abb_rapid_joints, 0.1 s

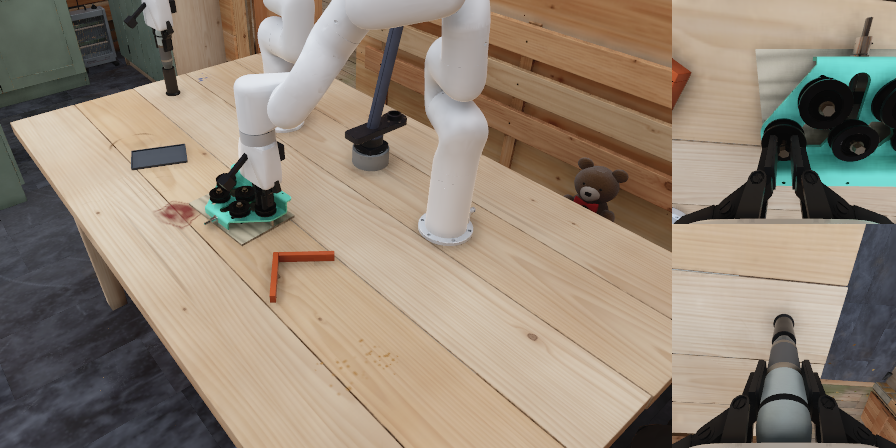R joints -2 -5 -64 129 -6 54 -68, 227 -736 175, 0 0 -100, 9 -100 0, 36. L joints 29 6 13 139 -2 36 49, 368 49 74, -1 1 -100, 9 -100 -1, 14. Camera 890 962 810, -49 -61 -62, -78 62 0
T_ROB_R: MoveAbsJ [-2.4,-5.1,-64.2,128.7,-6.0,53.6,-68.0], vmax, fine, tool0;
T_ROB_R: g_MoveTo 36.4;
T_ROB_L: MoveAbsJ [29.4,5.6,12.9,138.8,-2.0,36.2,49.1], vmax, fine, tool0;
T_ROB_L: g_MoveTo 14.2;

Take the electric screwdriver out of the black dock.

T_ROB_R: MoveAbsJ [-2.4,-5.1,-64.2,128.7,-5.9,53.6,-68.1], vmax, fine, tool0;
T_ROB_R: g_MoveTo 0.2;
T_ROB_L: g_MoveTo 24.5;
